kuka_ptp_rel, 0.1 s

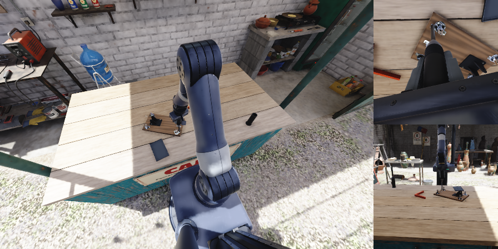R joints -3 43 102 6 24 -20, 504 31 924, 20 6 -98, -29 96 -1, 32. Torso joints 590. Base. Camera 9 131 1604, 54 -18 -82, -31 -95 0

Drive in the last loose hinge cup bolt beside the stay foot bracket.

GRIP(0.0)
